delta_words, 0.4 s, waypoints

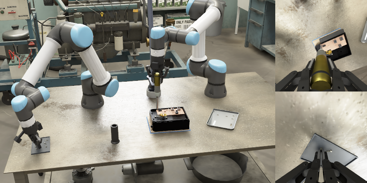R -549 1015 1528, 14 98 14, -70 0 71, 2. L 92 781 1814, -1 100 0, 95 1 -32, 37. Camera 1045, -1 43 90, 100 3 0

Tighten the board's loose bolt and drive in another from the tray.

R down 1 tipaway 0 close 2 L right 1 up 1 tipaway 0 close 9
